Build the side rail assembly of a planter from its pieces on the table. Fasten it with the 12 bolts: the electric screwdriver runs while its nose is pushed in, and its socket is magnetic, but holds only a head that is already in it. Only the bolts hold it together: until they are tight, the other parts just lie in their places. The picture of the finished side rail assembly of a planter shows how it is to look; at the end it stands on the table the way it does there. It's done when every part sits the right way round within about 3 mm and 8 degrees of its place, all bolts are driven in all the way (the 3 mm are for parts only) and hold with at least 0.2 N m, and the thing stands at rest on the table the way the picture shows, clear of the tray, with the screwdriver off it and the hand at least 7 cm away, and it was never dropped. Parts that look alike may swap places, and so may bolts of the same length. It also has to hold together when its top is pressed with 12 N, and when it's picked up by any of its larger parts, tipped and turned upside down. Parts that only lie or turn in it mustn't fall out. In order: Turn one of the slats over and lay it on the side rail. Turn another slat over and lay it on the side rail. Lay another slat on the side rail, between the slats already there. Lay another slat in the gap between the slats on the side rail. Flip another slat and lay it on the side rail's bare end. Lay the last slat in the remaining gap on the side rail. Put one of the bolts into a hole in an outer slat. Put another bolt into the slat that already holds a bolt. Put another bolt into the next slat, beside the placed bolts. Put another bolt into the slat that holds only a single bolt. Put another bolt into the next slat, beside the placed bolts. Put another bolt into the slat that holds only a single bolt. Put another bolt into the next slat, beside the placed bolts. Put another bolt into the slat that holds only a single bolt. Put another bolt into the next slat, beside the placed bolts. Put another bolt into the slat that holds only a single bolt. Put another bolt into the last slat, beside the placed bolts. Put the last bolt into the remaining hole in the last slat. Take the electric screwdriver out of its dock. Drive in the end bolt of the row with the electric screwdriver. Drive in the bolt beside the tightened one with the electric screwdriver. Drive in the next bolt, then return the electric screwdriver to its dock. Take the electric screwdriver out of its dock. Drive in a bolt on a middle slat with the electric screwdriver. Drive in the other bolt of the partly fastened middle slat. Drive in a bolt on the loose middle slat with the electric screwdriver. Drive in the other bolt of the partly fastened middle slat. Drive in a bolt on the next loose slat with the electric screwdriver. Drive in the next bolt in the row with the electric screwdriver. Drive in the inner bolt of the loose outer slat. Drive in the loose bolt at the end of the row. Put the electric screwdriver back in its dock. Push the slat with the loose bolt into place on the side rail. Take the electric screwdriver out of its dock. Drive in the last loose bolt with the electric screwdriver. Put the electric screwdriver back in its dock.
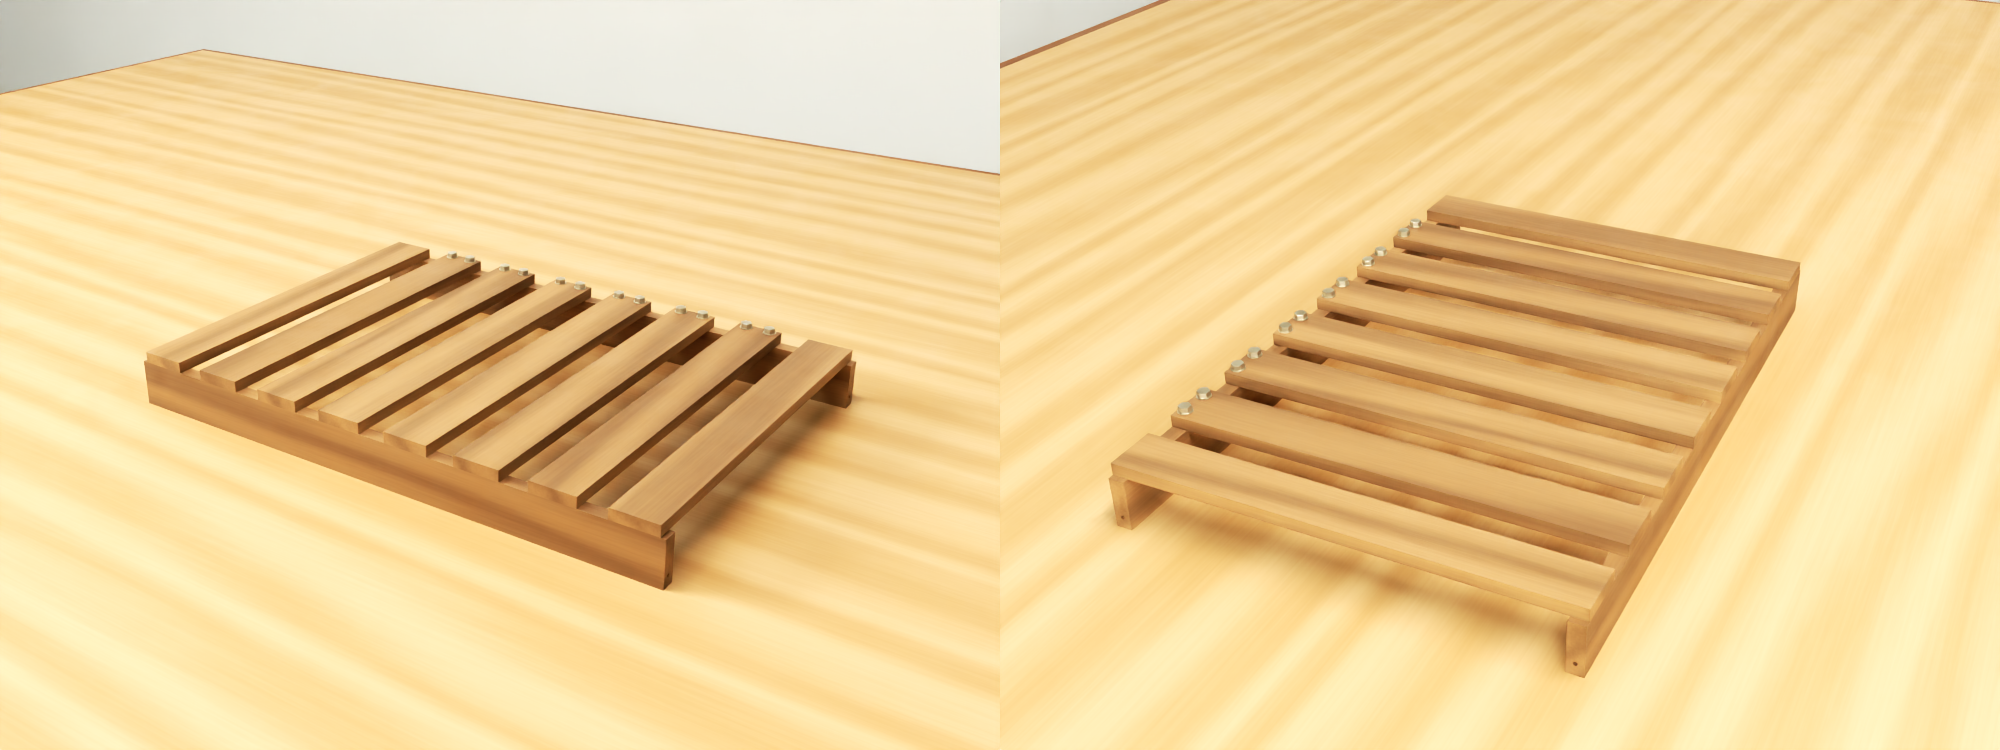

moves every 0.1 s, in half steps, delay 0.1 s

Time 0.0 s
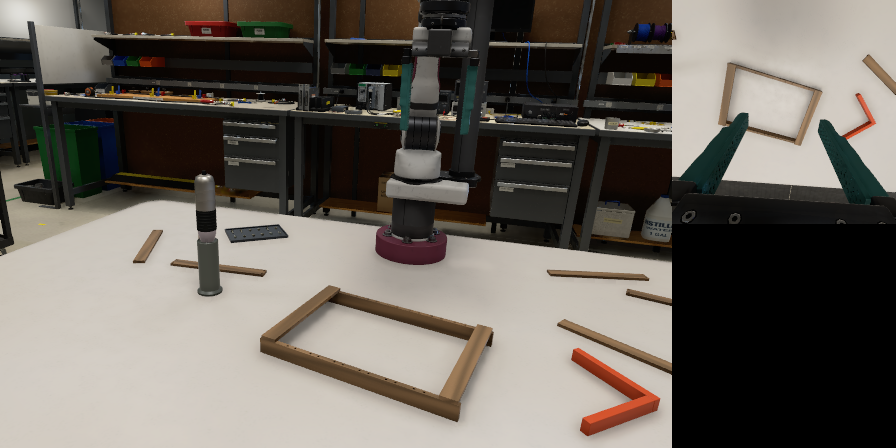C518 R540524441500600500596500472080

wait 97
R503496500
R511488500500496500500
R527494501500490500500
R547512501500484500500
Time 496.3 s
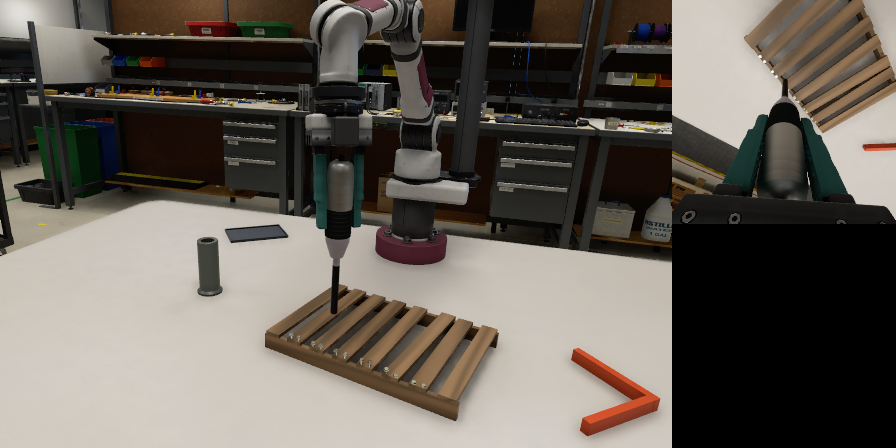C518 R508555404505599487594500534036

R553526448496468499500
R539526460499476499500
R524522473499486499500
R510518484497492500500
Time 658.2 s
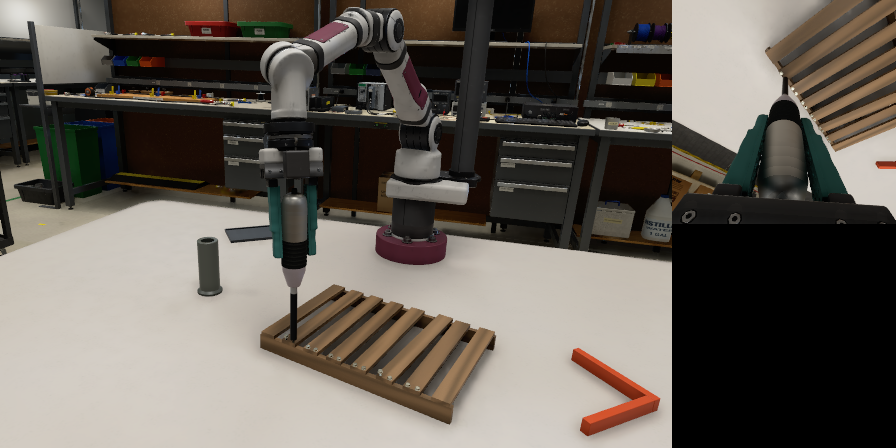C518 R490565411506598482595500532036

hold
R499502501
hold
R499502501
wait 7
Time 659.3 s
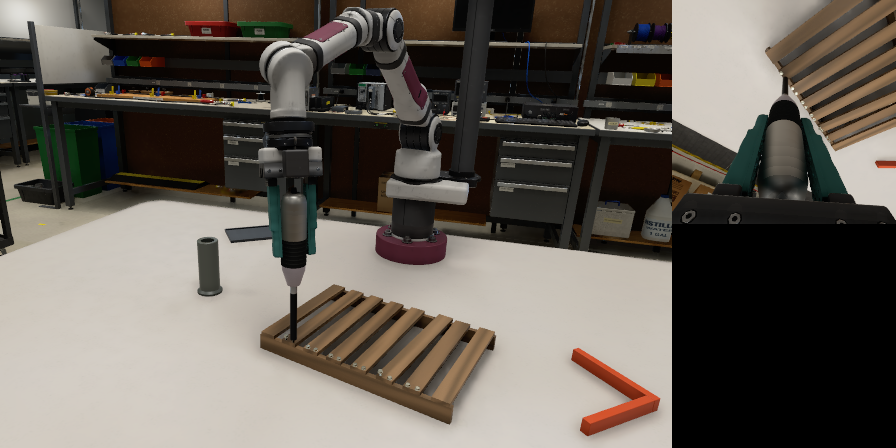C518 R489565411506598481595500532036

hold
hold
hold
hold
hold
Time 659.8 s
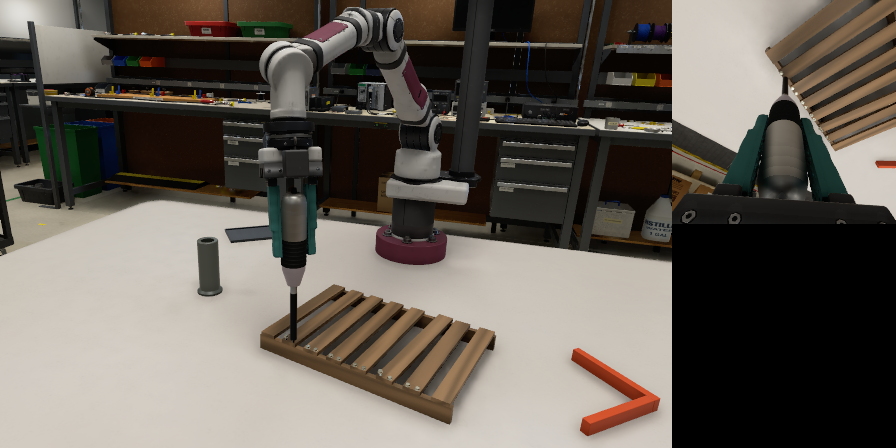C518 R489565411506598481595500532036

hold
hold
hold
hold
hold
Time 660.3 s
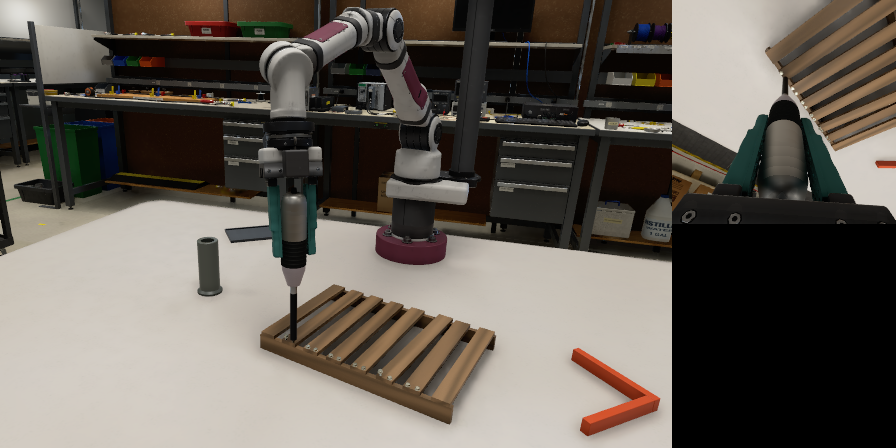C518 R489565411506598481595500532036

hold
hold
hold
hold
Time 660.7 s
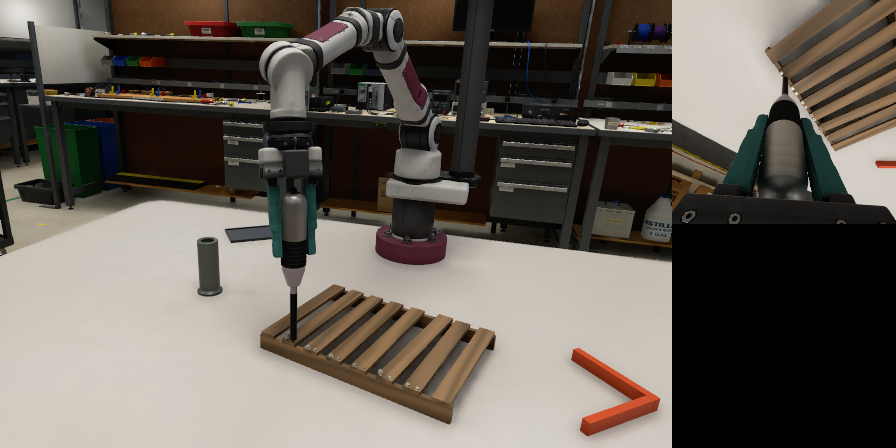C518 R489565411506598481595500532036

hold
hold
R500498500
R500494500
R500494500
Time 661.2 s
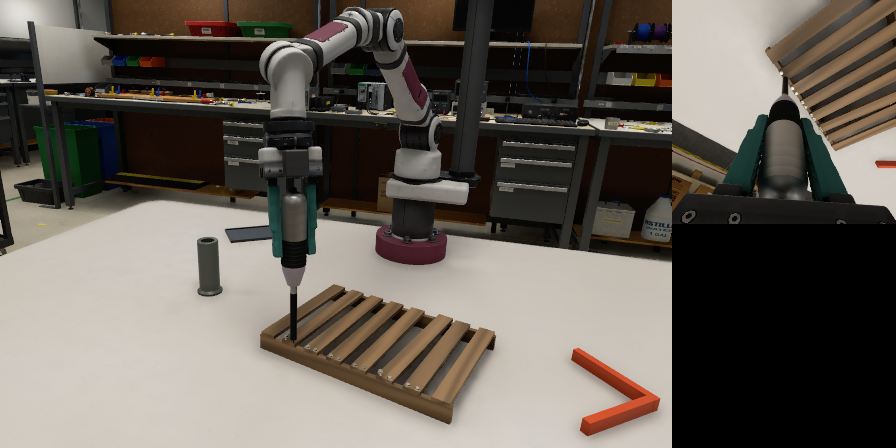C518 R489565411506598482595500532036

hold
hold
hold
hold
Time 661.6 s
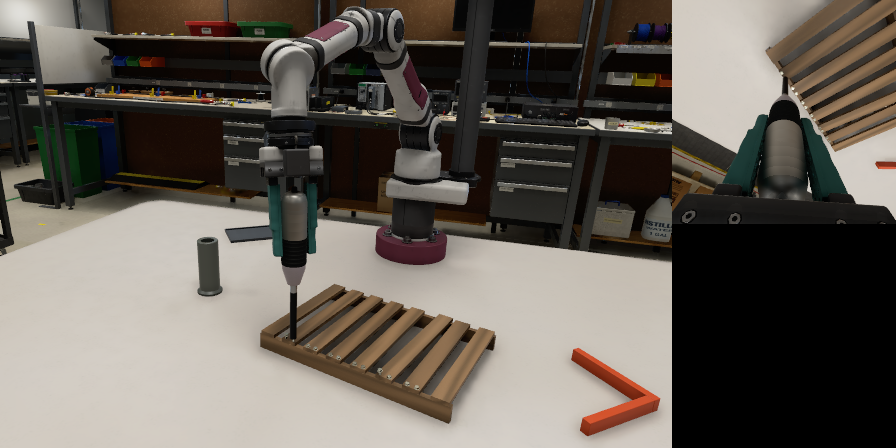C518 R490565411506598482595500532036

hold
hold
hold
hold
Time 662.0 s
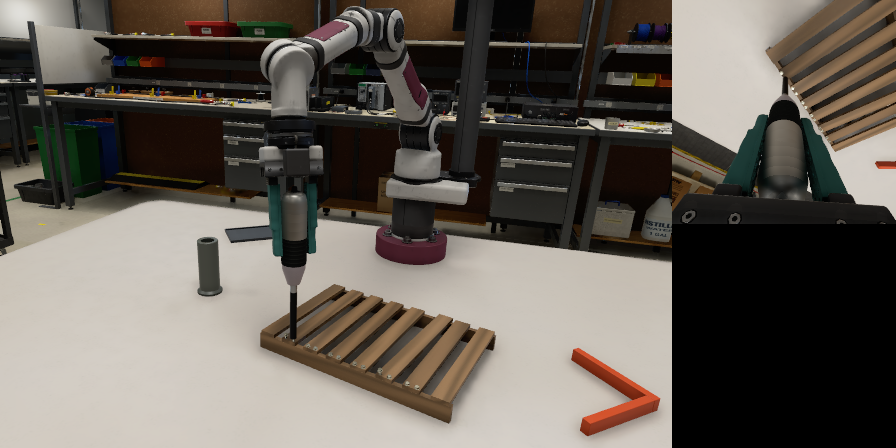C518 R490565411506598482595500532036

hold
R499498501
R499502501
R500504500
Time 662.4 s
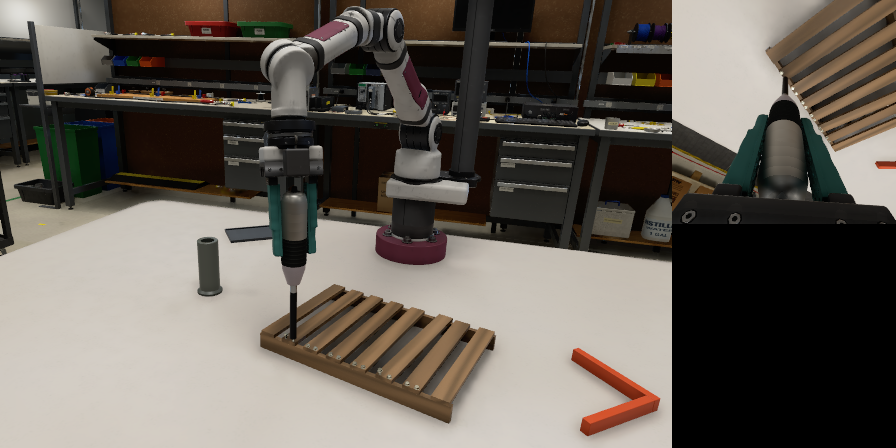C518 R489565411506598482595500532036

R501504501
R500506503
hold
hold
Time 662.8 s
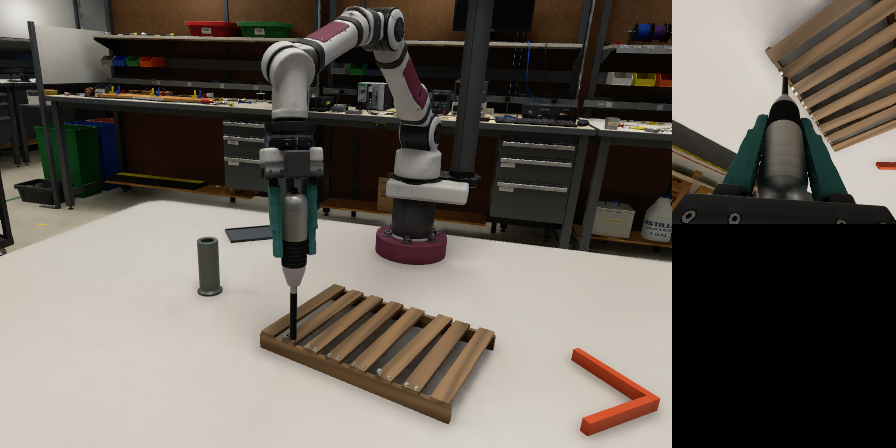C518 R489565411506598482595500532036

hold
hold
hold
hold
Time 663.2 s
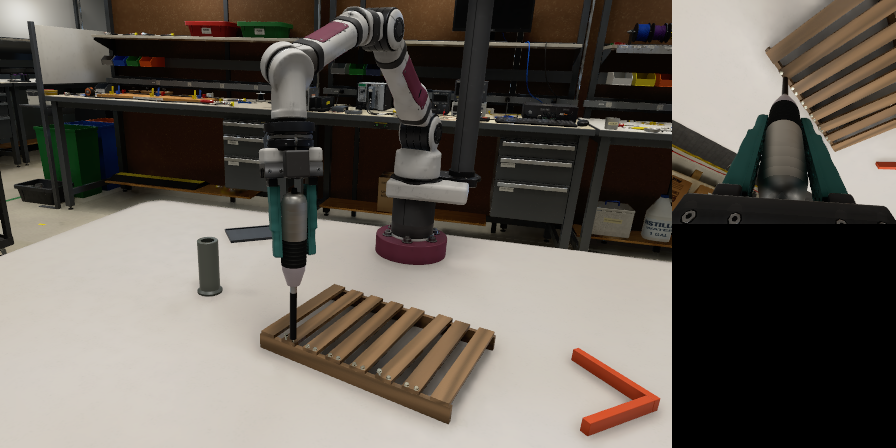C518 R489565411506598482595500532036

R500502500
hold
hold
hold
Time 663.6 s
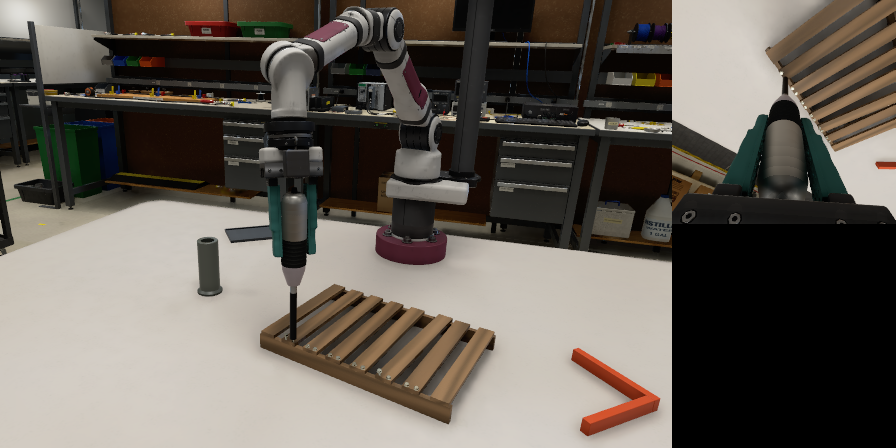C518 R489565411506598482595500532036

hold
hold
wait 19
R500500500
R501494501
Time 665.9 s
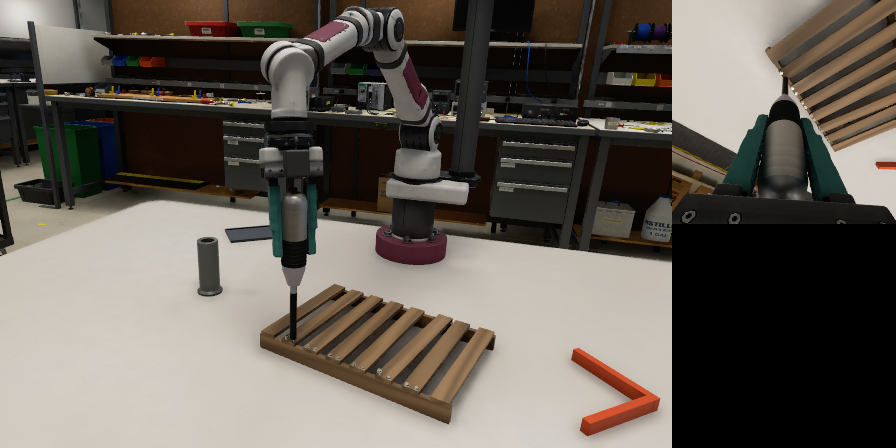C518 R489565411506598482595500532036

R501492501
hold
hold
hold
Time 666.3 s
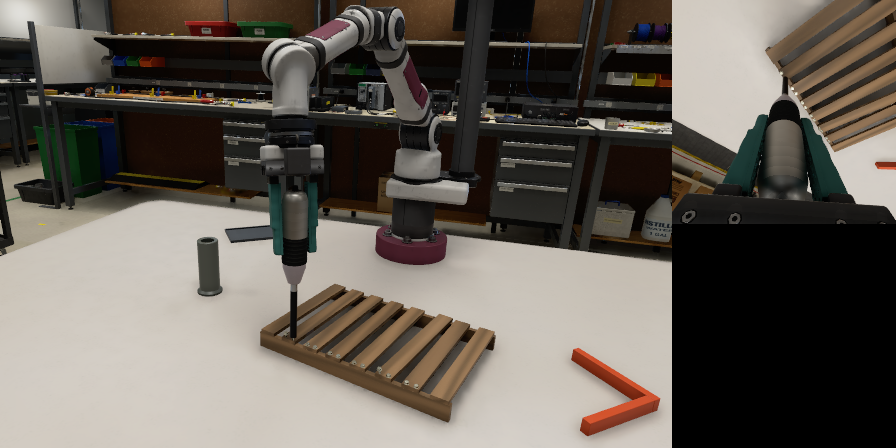C518 R490564411506598482595500532036

hold
hold
hold
hold
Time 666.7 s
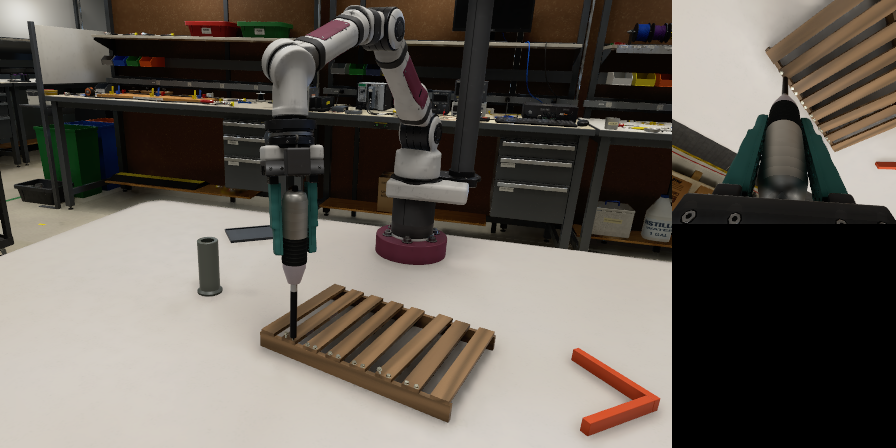C518 R490564411506598482595500532036

hold
hold
R500498500
R499502501
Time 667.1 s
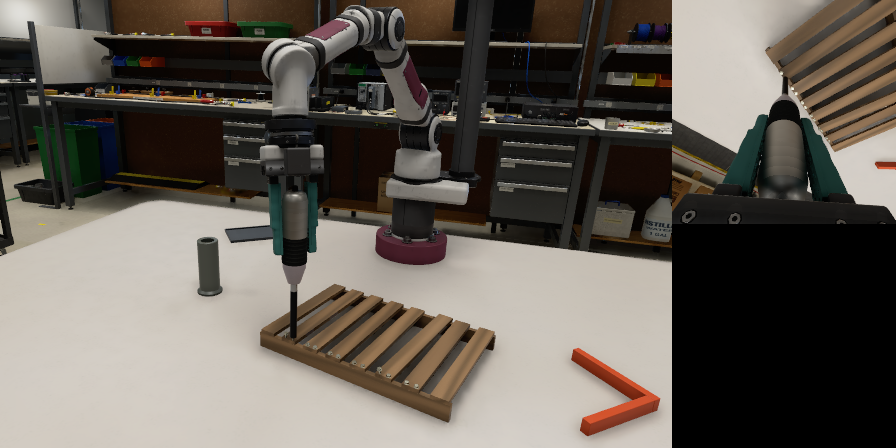C518 R490564411506598482595500532036

R499506501
R500506503
hold
hold
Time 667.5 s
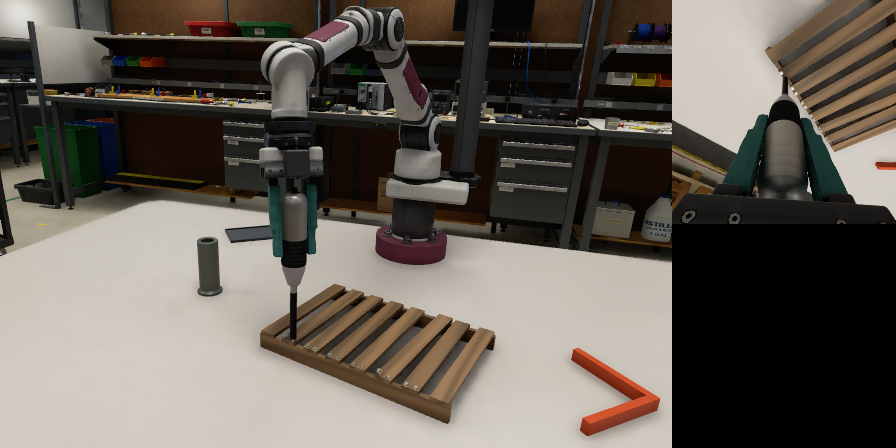C518 R490565411506598481595501532036

R500504500
hold
hold
hold
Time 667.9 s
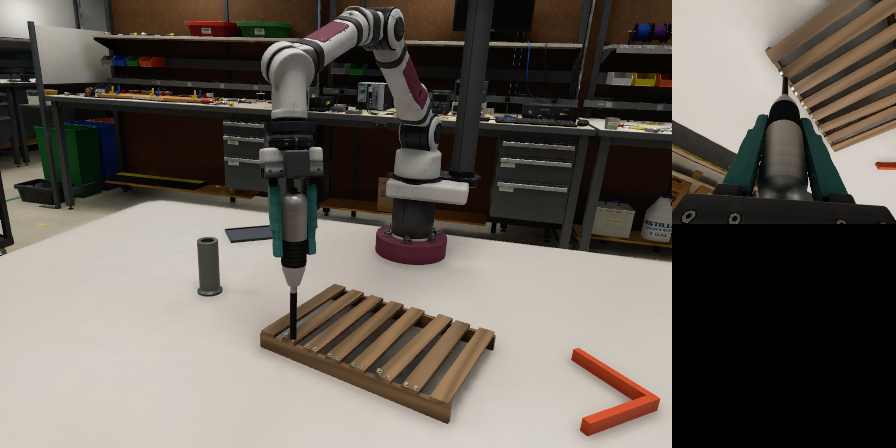C518 R489565411506598482595500532036

hold
R500502500
R500500500
hold
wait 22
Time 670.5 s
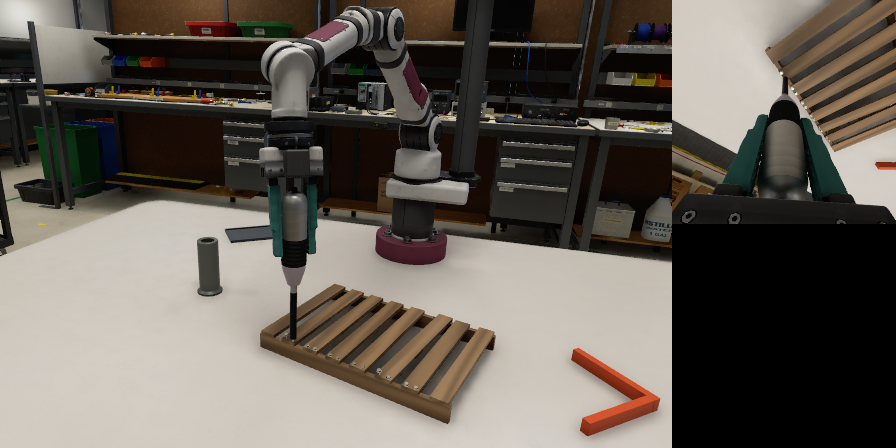C518 R489565411506598482595500532036

R500498500
R500494500
R500492500
R500492500
hold
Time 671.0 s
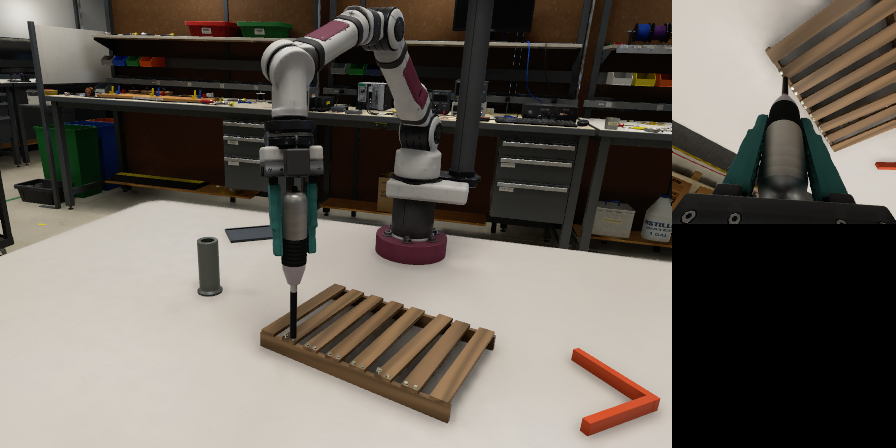C518 R490564411506598482595500532036

hold
hold
hold
hold
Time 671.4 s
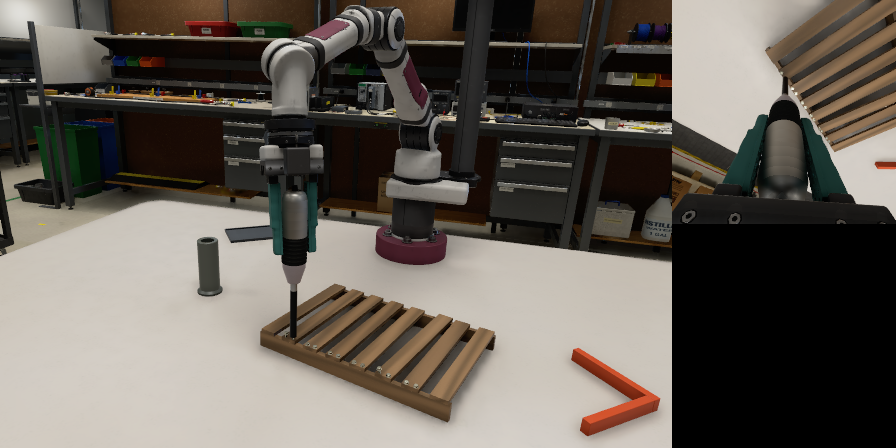C518 R490564411506598482595500532036

hold
hold
hold
R500498500
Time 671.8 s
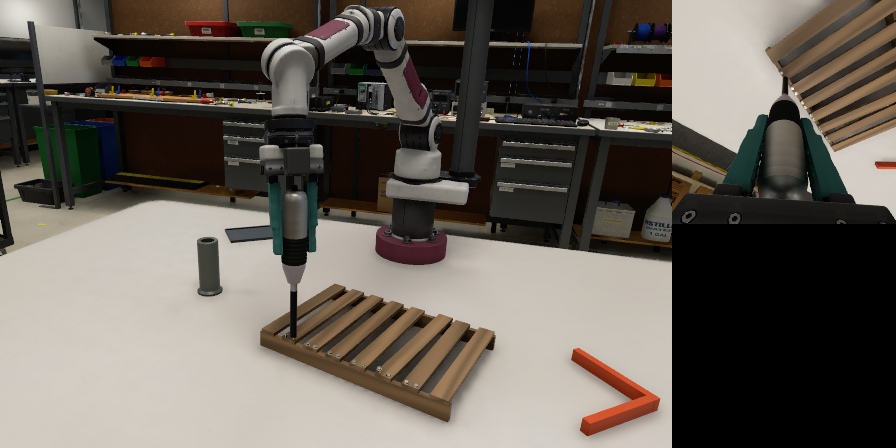C518 R490564411506598482595500532036

R500502500
R500504500
R500504500
R500504500
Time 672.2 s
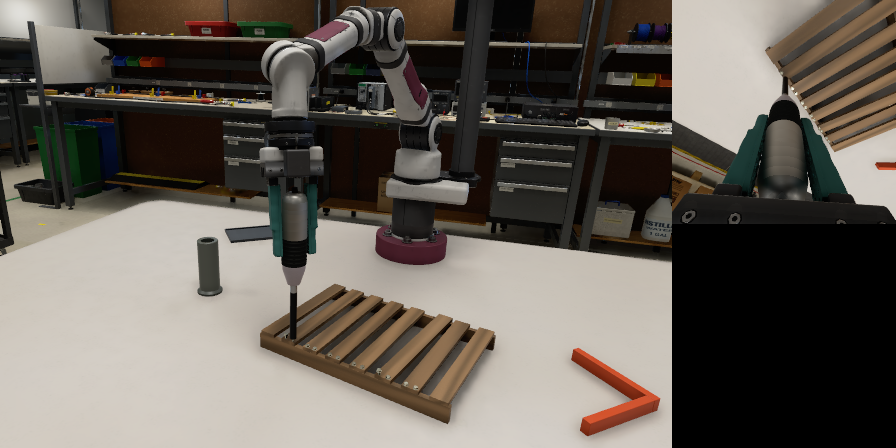C518 R490565411506598482595500532036

hold
hold
hold
hold
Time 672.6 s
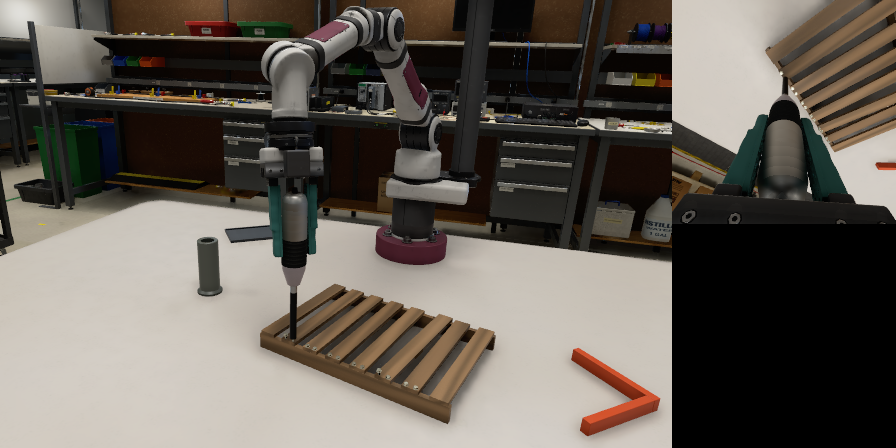C518 R490565411506598482595500532036

hold
hold
hold
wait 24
R500500500
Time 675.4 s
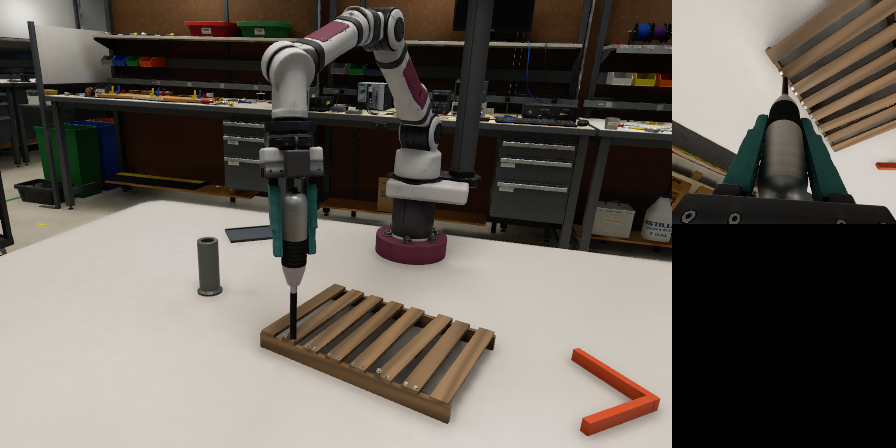C518 R490565411506598482595500532036

R500494500
R500492500
hold
hold
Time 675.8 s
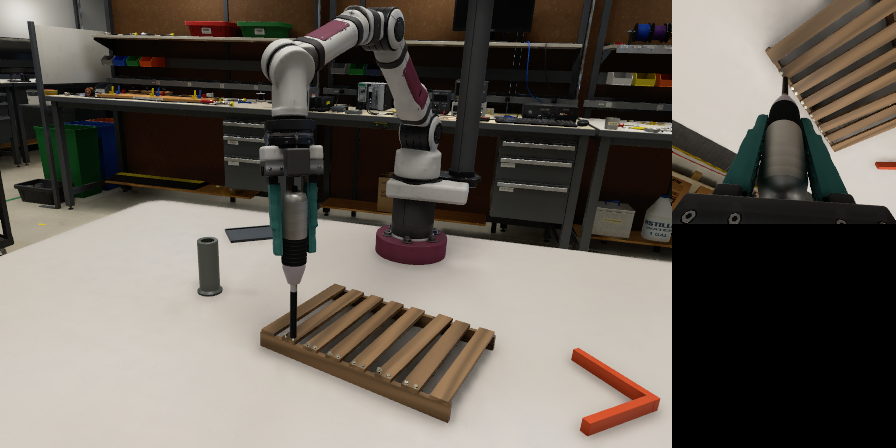C518 R490564411506598482595500532036

hold
hold
hold
hold
